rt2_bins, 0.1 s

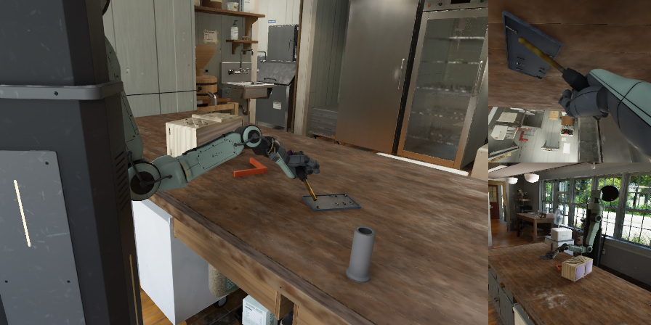R 373 -592 96, 12 -98 14, 36 -9 -93, 0, tips 44 76 123, 27 49 78, 7 48 78, -13 45 71. Base. Camera -622 -312 425, 95 -3 -32, -3 -100 2

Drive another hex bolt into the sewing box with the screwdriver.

0 127 128 126 126 129 127 255 128 128 128 128 128 128 128 128 128 128 128 128 128 128 128
